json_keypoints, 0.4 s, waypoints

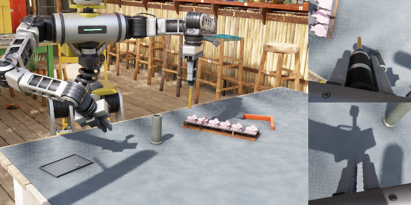R 449 -40 97, -35 60 -72, 48 78 41, 11. L 415 304 251, 0 0 -100, 70 -71 0, 30. Base. Camera 1734 -404 589, -88 37 -29, 38 92 2
{"right": {"points": [491.1, -111.7, 183.6, 442.1, -52.1, 90.5, 456.9, -28.2, 103.1]}, "left": {"points": [414.2, 304.1, 371.0, 432.1, 286.4, 251.0, 397.0, 322.0, 251.0]}, "base": [0.0, 0.0, 0.000]}

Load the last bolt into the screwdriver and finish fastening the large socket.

{"right": {"points": [512.8, -133.9, 188.7, 486.5, -105.4, 74.1, 489.7, -76.7, 84.7]}, "left": {"points": [435.4, 400.9, 357.1, 443.0, 394.4, 237.1, 429.0, 408.6, 237.1]}, "base": [0.3, -0.1, 0.000]}
